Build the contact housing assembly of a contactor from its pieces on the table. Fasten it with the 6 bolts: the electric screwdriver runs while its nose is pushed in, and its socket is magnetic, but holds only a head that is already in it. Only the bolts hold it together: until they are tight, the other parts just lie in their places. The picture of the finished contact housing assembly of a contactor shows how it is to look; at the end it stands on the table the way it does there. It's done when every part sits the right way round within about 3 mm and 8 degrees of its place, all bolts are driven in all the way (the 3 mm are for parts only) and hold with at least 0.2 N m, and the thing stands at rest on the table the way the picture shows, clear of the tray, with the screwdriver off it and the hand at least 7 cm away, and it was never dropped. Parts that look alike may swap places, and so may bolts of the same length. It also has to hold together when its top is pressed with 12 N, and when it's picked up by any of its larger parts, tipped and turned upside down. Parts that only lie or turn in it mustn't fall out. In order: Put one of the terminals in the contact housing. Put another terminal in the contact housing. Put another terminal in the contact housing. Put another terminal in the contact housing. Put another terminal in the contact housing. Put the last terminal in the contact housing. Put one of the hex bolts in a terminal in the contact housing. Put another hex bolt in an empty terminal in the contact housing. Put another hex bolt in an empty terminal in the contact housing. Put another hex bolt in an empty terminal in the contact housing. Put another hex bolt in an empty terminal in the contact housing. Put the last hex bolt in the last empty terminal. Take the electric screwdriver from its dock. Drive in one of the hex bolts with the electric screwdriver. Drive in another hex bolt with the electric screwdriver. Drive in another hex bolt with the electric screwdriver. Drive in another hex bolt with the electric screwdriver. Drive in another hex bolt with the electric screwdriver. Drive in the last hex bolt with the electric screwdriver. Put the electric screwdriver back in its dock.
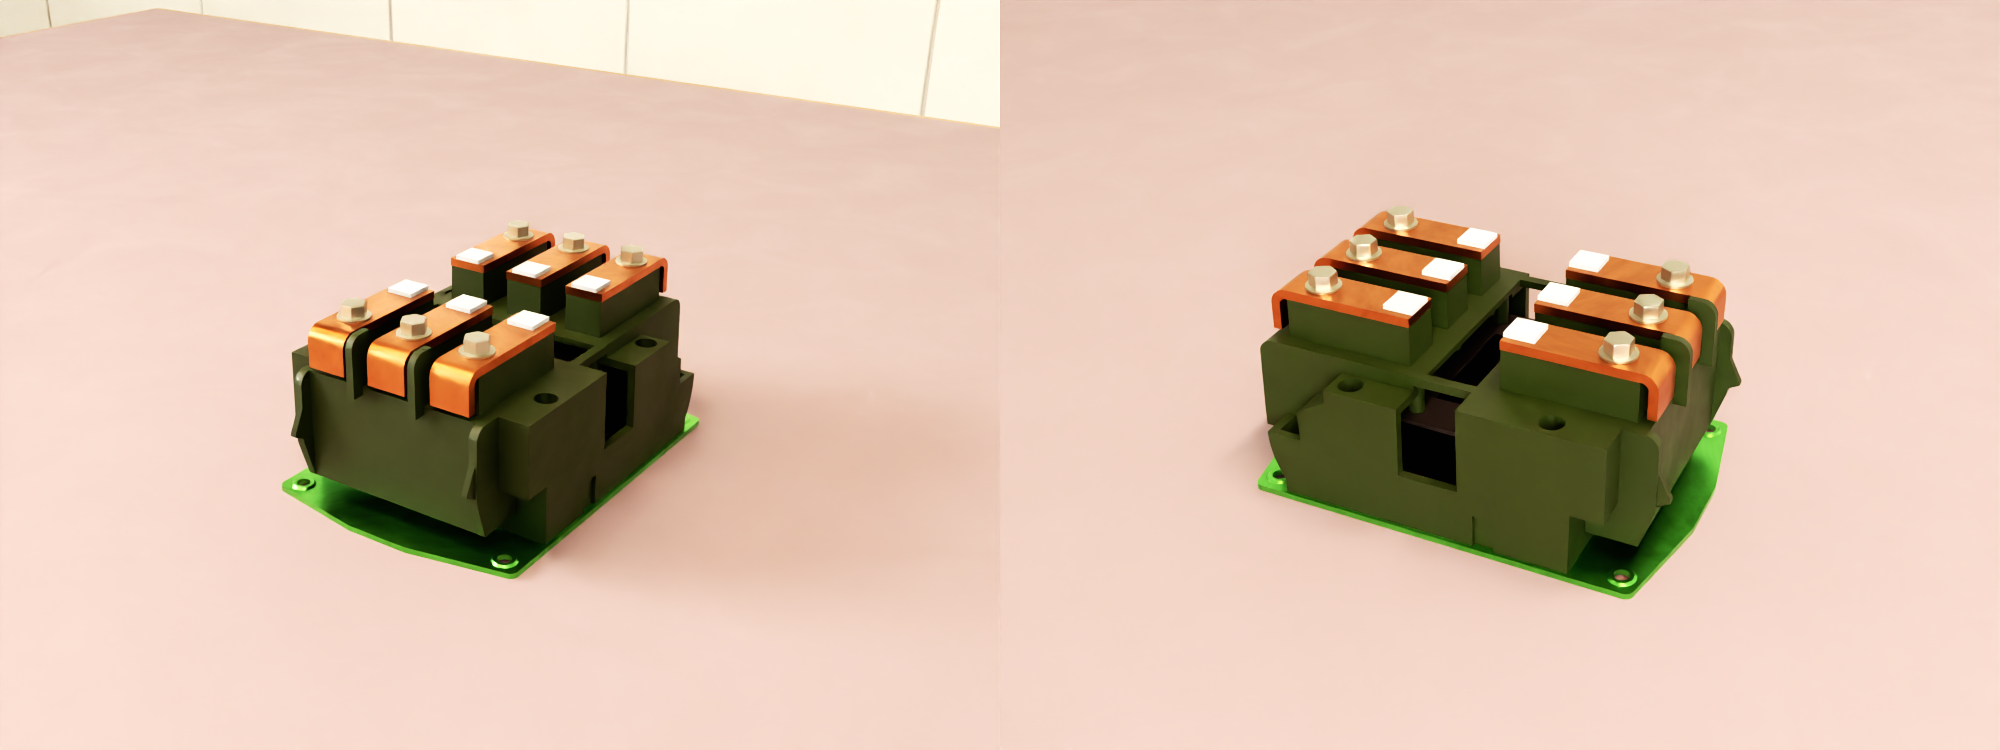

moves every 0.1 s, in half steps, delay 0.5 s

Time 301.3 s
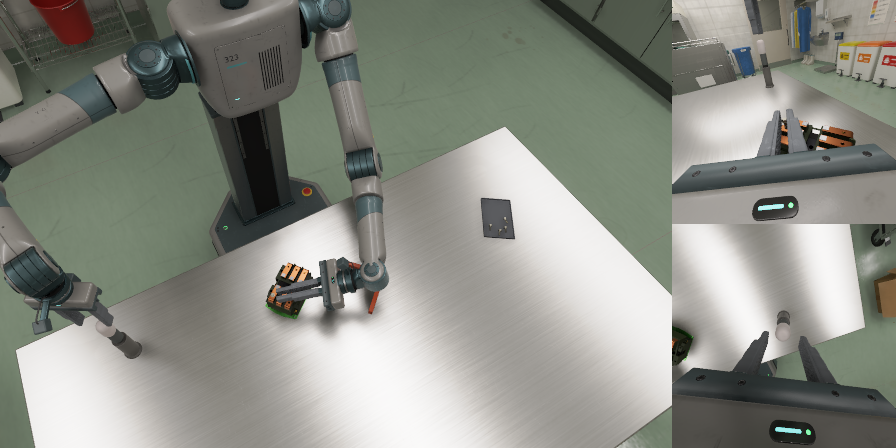C558 R361764347500600501400500502056e307699414 L461799378404525489488499599011e521773470

hold
L502498505
L500498504
L499500506
L498500504
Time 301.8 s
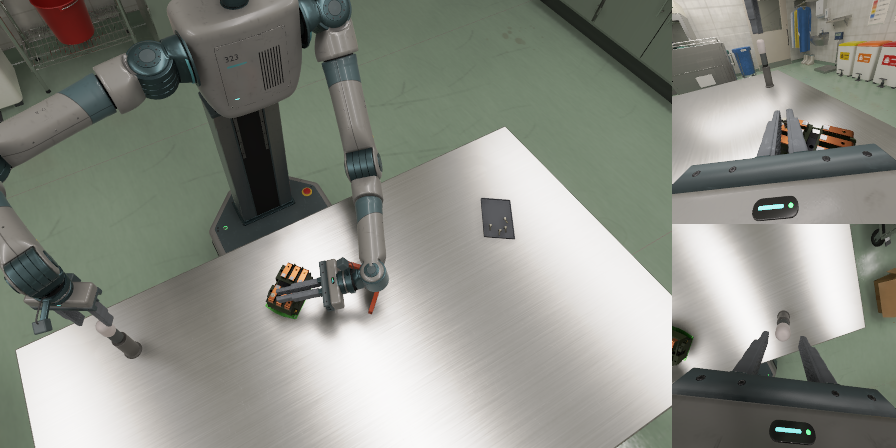C558 R361764347500600501400500502056e307699414 L461800378404525489488499599011e521773470

hold
L500498500
hold
L502500501
L503500504
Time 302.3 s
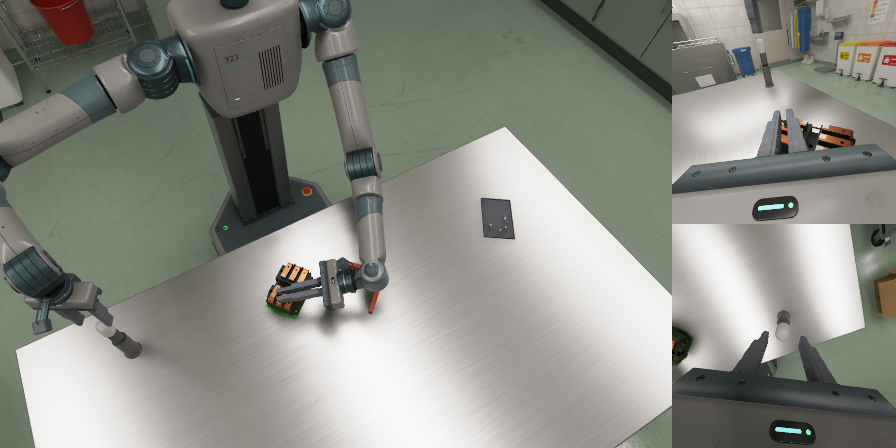C558 R361764347500600501400500502056e307699414 L461800378404525489488499599011e521773471

hold
L502502505
hold
hold
hold
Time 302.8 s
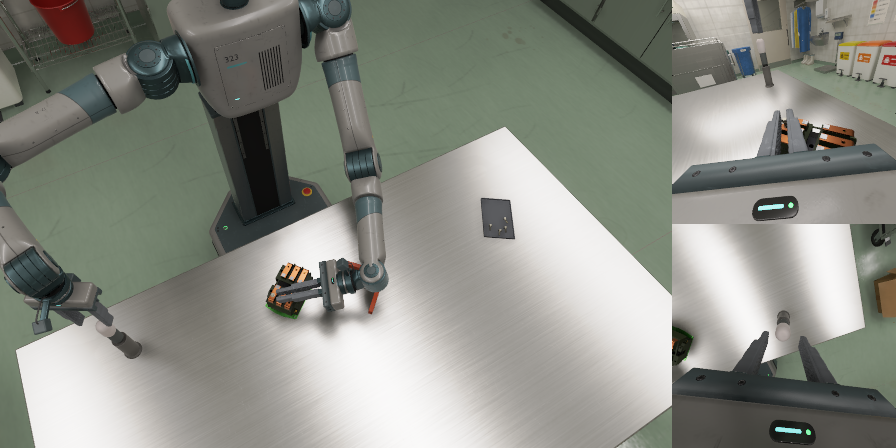C558 R361764347500600501400500502056e307699414 L461800378404525489488499599011e521773470

L501500503
hold
hold
L501498503
L501500503
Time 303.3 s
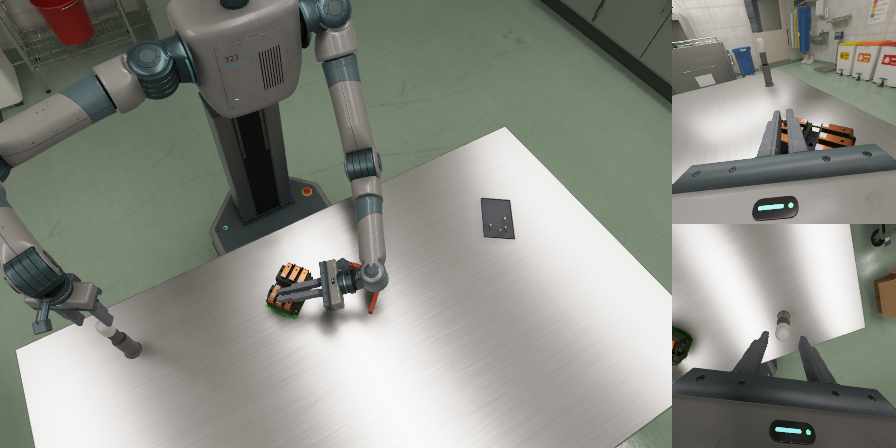C558 R361764347500600501400500502056e307699414 L461801378404525489488499599011e521773470

hold
hold
hold
hold
hold
Le444506490
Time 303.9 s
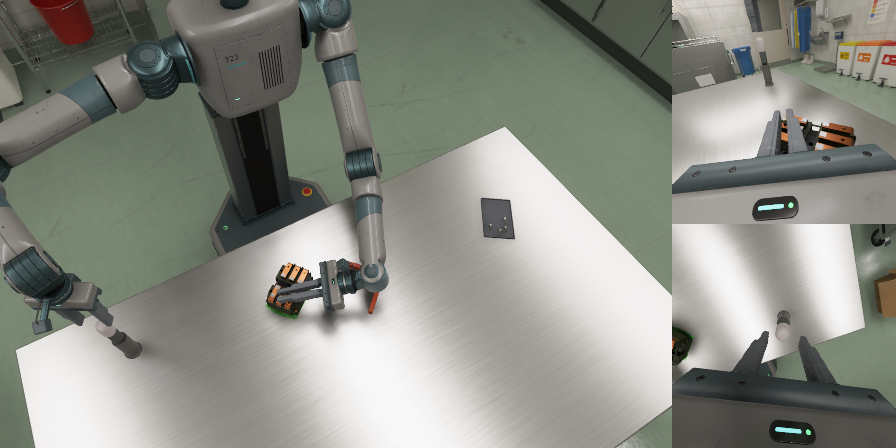C558 R361764347500600501400500502056e307699414 L461802378404525489488499599011e521773470

hold
hold
hold
hold
hold
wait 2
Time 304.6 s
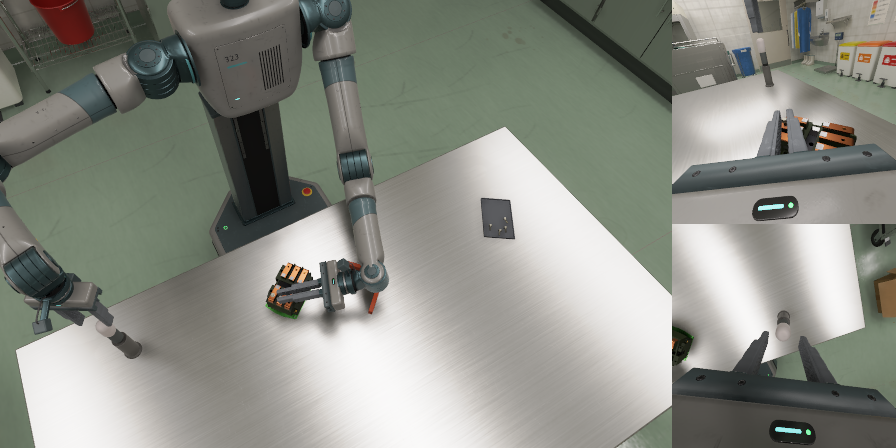C558 R361764347500600501400500502056e307699414 L461802378404525489488499599011e514774470

hold
hold
hold
hold
hold
L500498504
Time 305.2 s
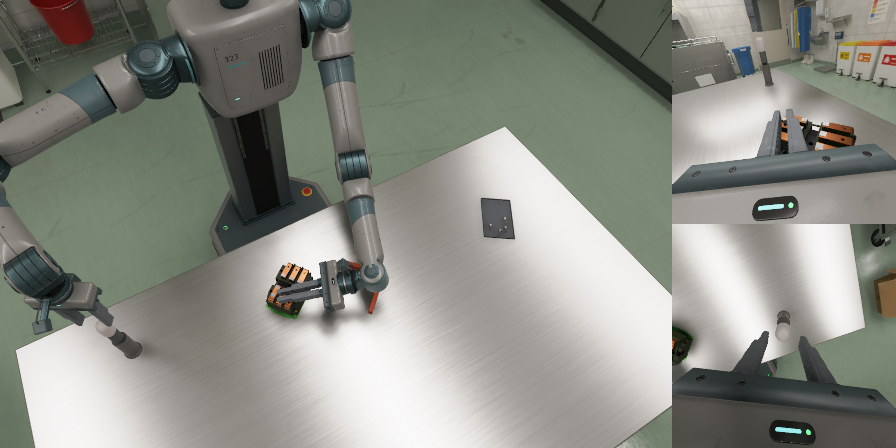C558 R361764347500600501400500502056e307699414 L461802378404525489488499599011e514774470

L500500504
hold
L501500503
L501500503
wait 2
L499500502
hold
L501500503
hold
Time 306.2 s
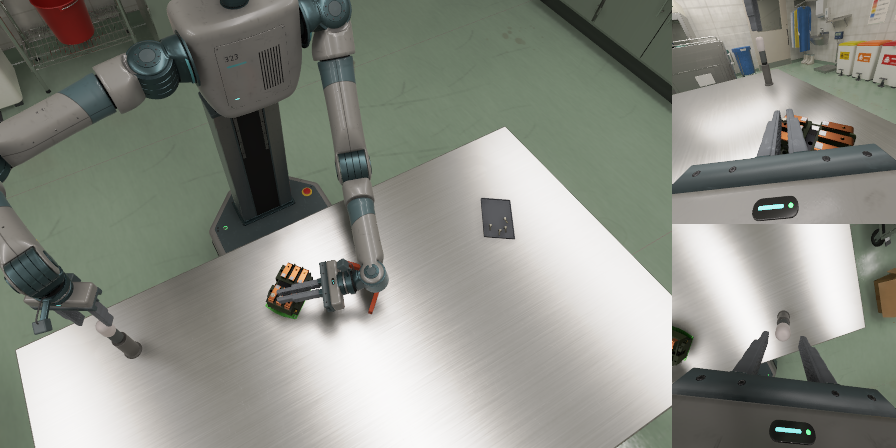C558 R361764347500600501400500502056e307699414 L461802378404525489488499599011e514774470

hold
L500500504
hold
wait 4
L501500503
hold
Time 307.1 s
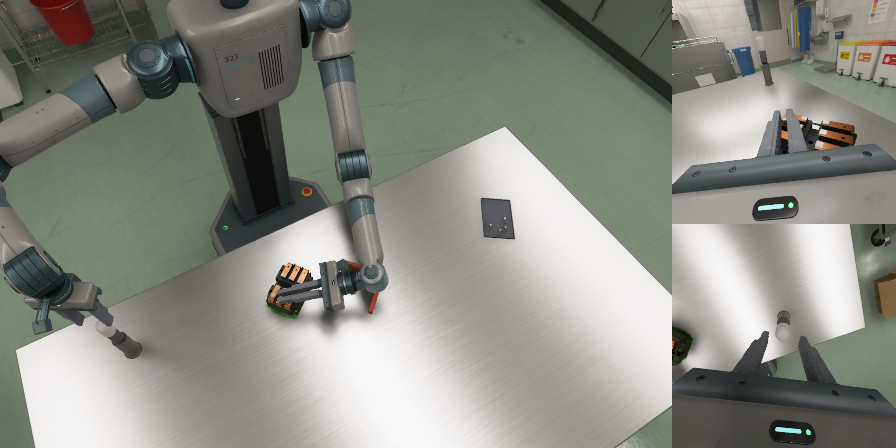C558 R361764347500600501400500502056e307699414 L461803378404525489488499599011e514774470

hold
Le484496491
hold
hold
hold
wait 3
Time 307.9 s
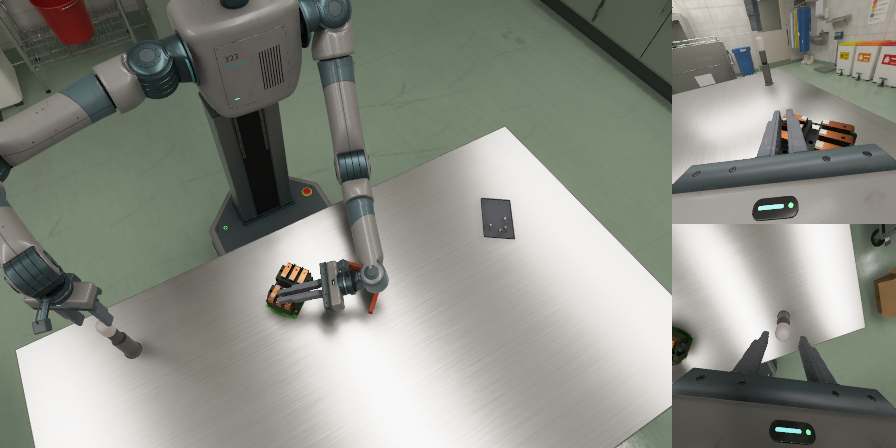C558 R361764347500600501400500502056e307699414 L461803378404525489488499599011e512774469

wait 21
L500500504500500500514
L500500504500500500506
L499496502
hold
hold
hold
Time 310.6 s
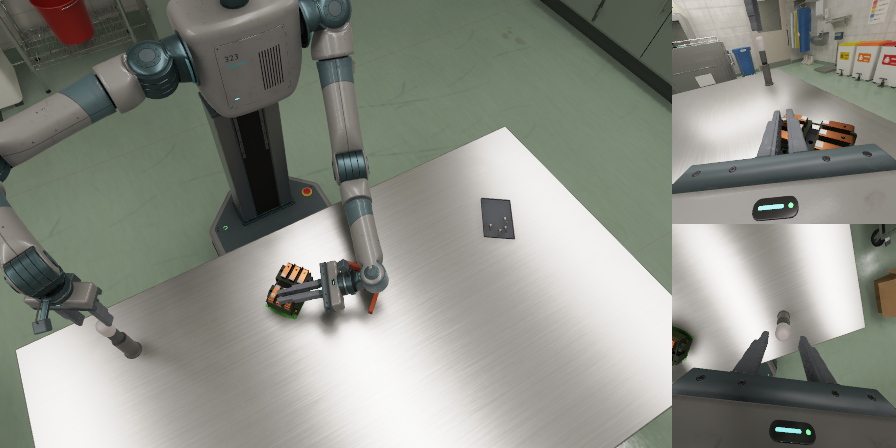C558 R361764347500600501400500502056e307699414 L461803378404525489488499599024e512774469

hold
hold
hold
hold
hold
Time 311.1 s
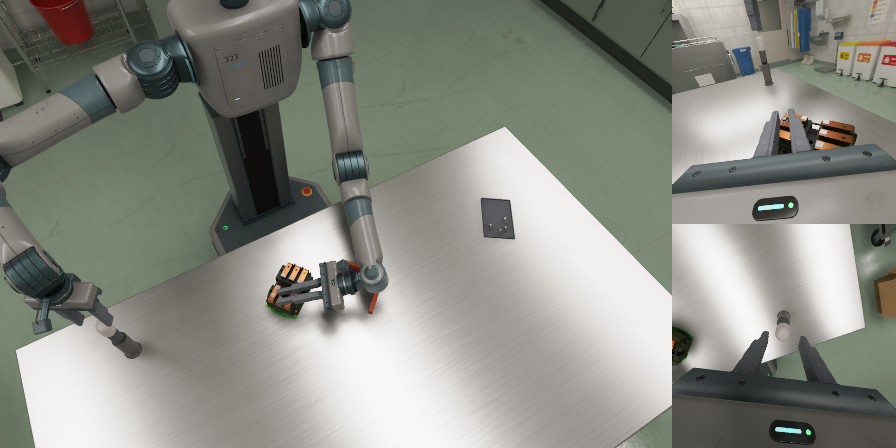C558 R361764347500600501400500502056e307699414 L461803378404525489488499599017e511774469

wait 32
L504486505
L511470504
L525456509499500497500
L538450514497502494500
L563464527491504488500
L586482538485508482500
L604500548483510477500
L612508554480510473500
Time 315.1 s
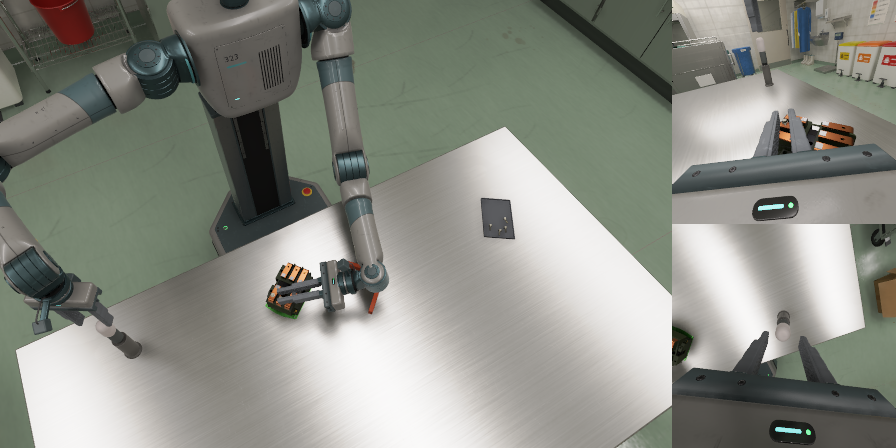C558 R361764347500600501400500502056e307699414 L462800378404525489488499599017e512775470

L613512555480510473500
L613512555479512472500e585494540
L614512553481512472500
L616512554481514472500e596478541
L616512554483514473500e600470546
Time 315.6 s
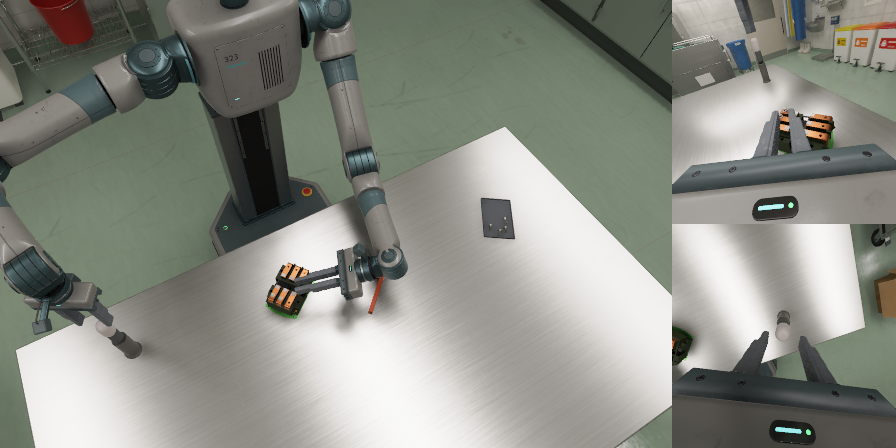C558 R361764347500600501400500502056e307699414 L479795385407536490493509599017e524776476

L618514555483516473500
L618516555483516473500e587468545
L617514557483516473500e588462548
L617512557483516473500
L619508558483518473500
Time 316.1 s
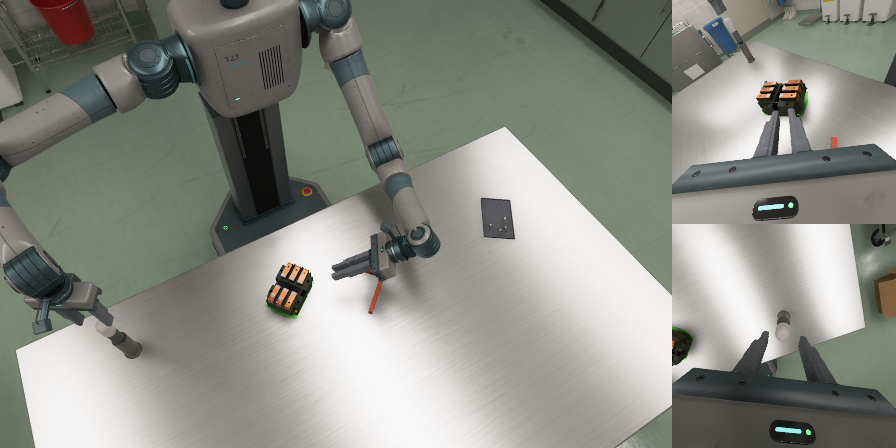C558 R361764347500600501400500502056e307699414 L504798396416554491505524597017e544774486

L617510557485518473500
L616510554486518472500
L617512553488518473500
L618514555489520471500
L619514558490522472500
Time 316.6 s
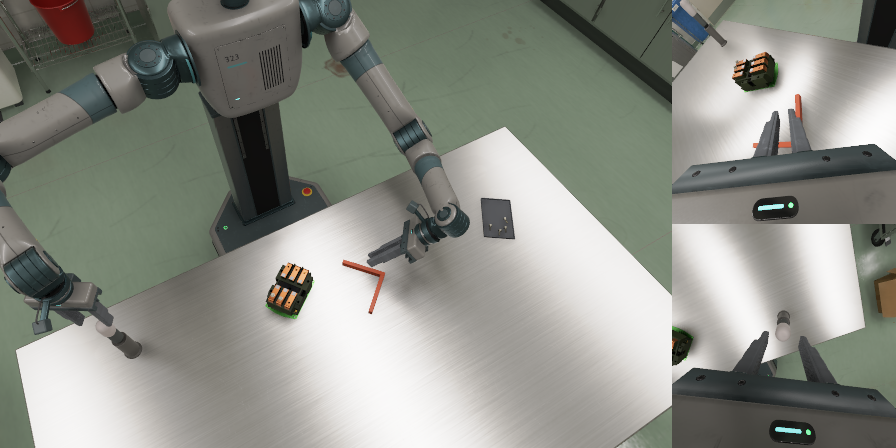C558 R361764347500600501400500502056e307699414 L530802408429570492523534591017e563767498

L619514558490522472500
L619512558490522472500
L617512557490522472500
L616512554490522472500
L614510553492522473500
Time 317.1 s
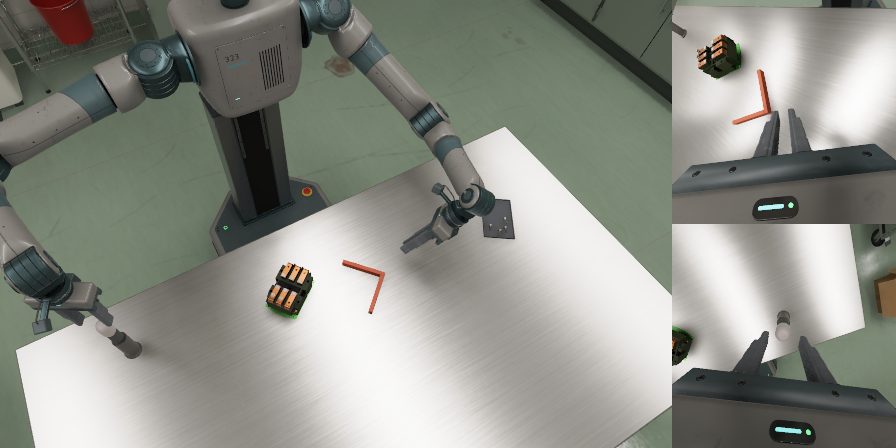C558 R361764347500600501400500502056e307699414 L556805420444583493543536583017e574760507

L615508552495522472500
L617508553495524472500
L617508553495524472500
L618510555497524473500
L618510555497524471500
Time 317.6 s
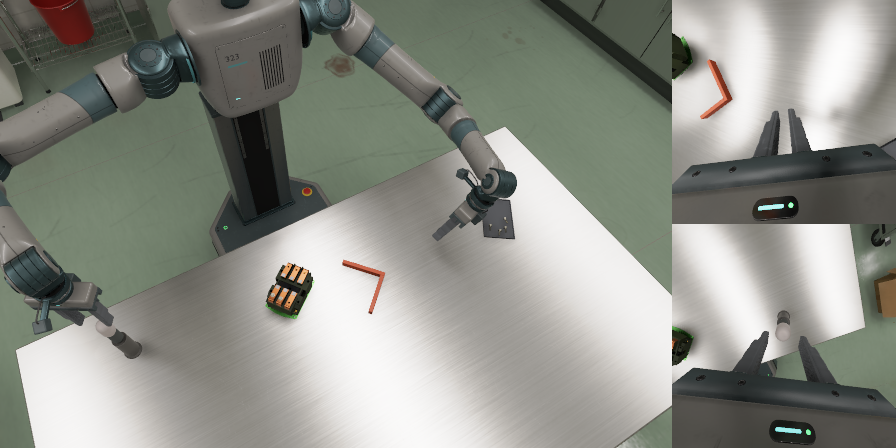C558 R361764347500600501400500502056e307699414 L582808432461592495563531571017e582753517

L617510557497524471500
L618508555497524471500
L615508552499524472500
L596518541499520477500
L567532527500514484500
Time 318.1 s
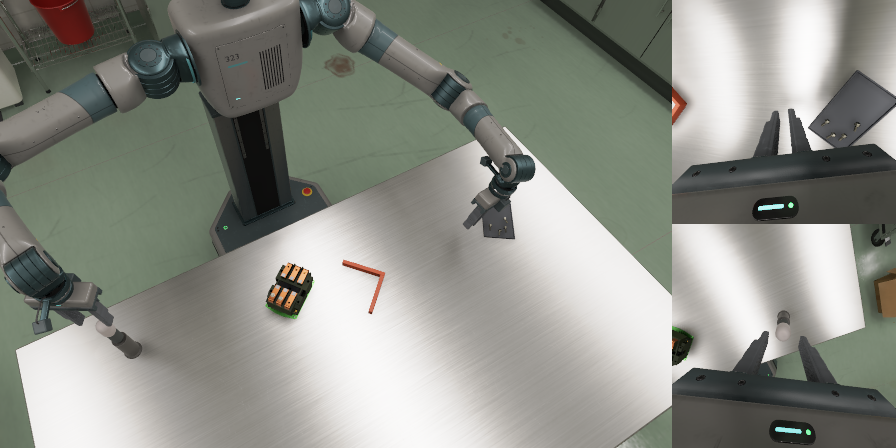C558 R361764347500600501400500502056e307699414 L608810443480598497580518557017e588747524

L535530515
L515518506
L504506502499500497500
hold
hold
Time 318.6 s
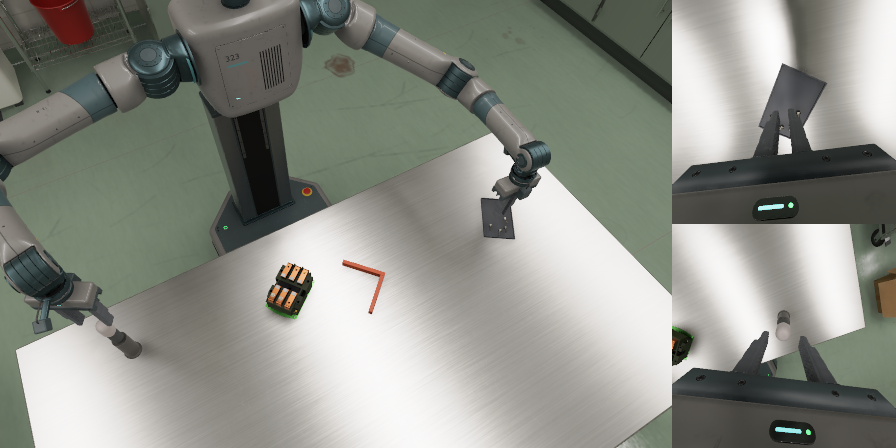C558 R361764348500600501400500502056e307699414 L632813454498600497591503541017e590743529

hold
hold
hold
hold
hold
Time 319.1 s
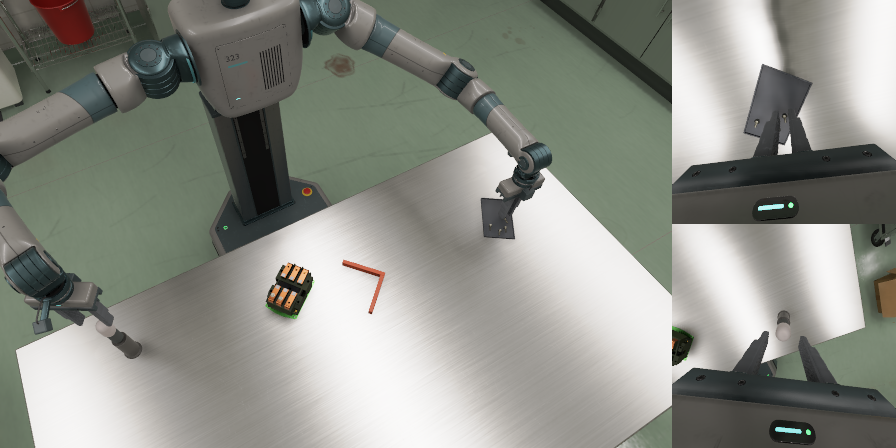C558 R361764347500600501400500502056e307699414 L635817455501600497592500540017e590744529

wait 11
L499504502
L499510502498500499500
L498514504
L500514504
L501512503
L500510500
L500508500
L499506502
L499504502
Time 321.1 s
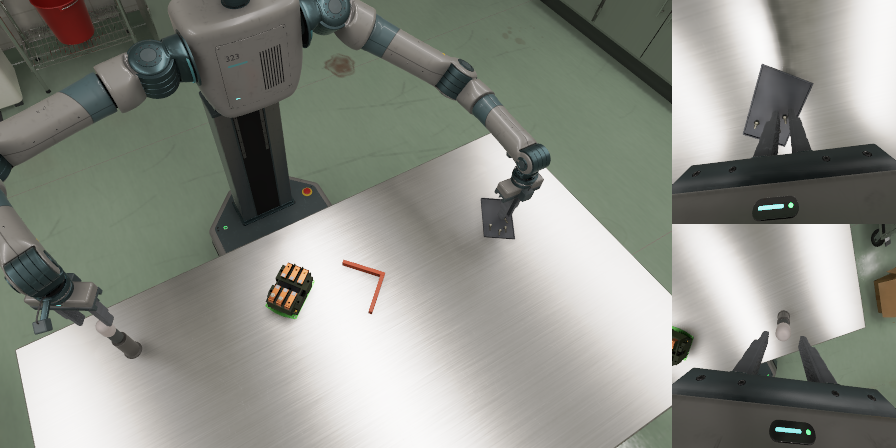C558 R361764347500600501400500502056e307699414 L635819455502600497592500540017e589745530

L499504502
hold
L499500502500500500483
hold
hold
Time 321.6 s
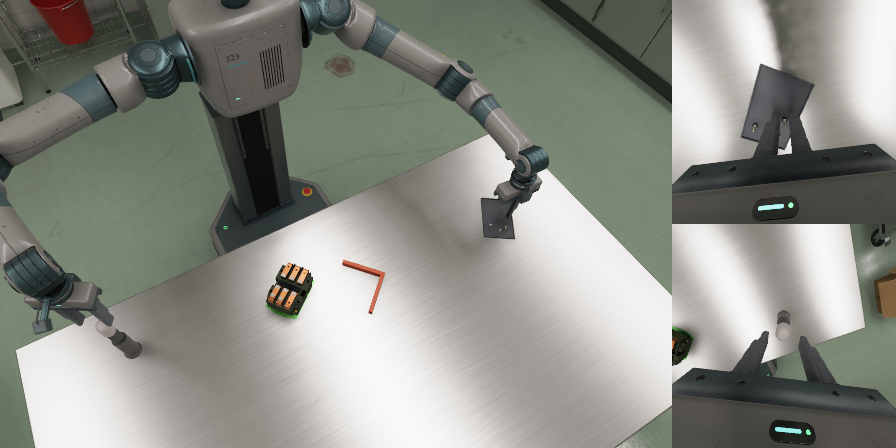C558 R361764347500600501400500502056e307699414 L635821455502600497592500540017e589746529

hold
hold
hold
hold
hold
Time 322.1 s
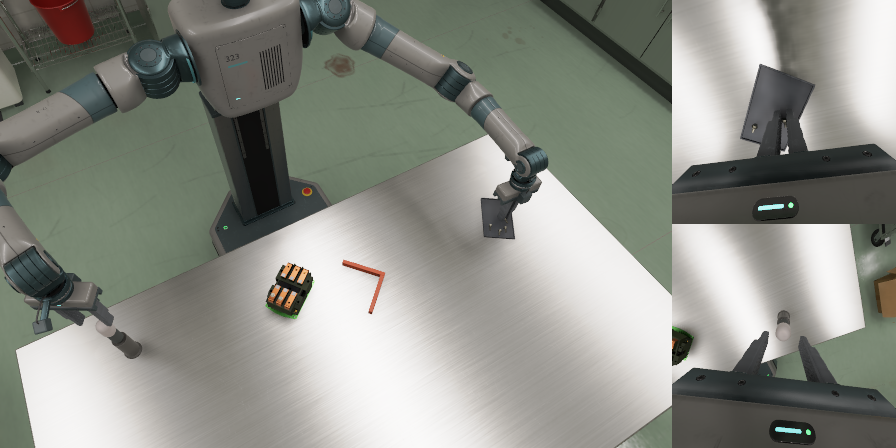C558 R361764347500600501400500502056e307699414 L635821455502600497592500540011e589746529

hold
hold
Le486524488
hold
hold
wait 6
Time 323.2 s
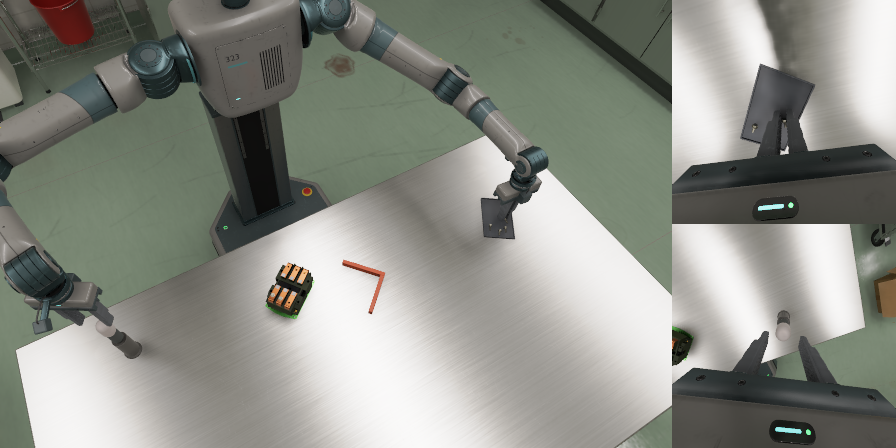C558 R361764347500600501400500502056e307699414 L635821455502600497592500540011e587749528

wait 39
L501484503
L500466500
L489450494501498503500
L471444486501494507500
L437450473501488514500
L407464461502480522500
L385478451502476526500
L379484446501474528500
L378486445502476530500
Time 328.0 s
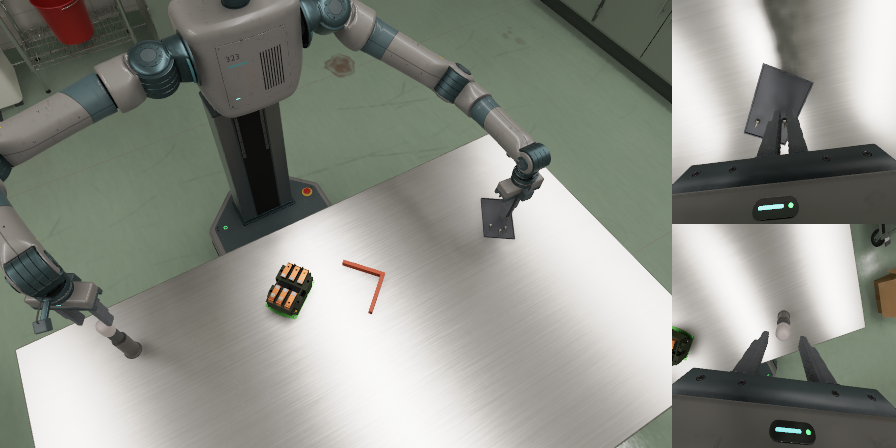C558 R361764347500600501400500502056e307699414 L633814454500600497591501541011e588747528

L373486444502476530500
L373488444504476530500e474522456
L377488446504474530500e480512462
L378488447506476531500e484506462
L379486446506476531500e486504463
